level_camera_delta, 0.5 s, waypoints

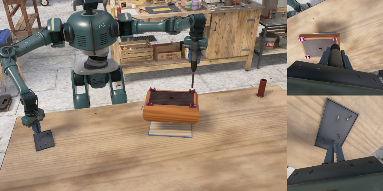R -591 954 1195, 0 100 1, -51 1 -86, 9. L 242 618 1325, 0 100 0, 93 0 -37, 32. Base. Camera 994, -1 53 85, 100 3 0

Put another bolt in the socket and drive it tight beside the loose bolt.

R502525502500500500501 L500499500500500500468 B500500500
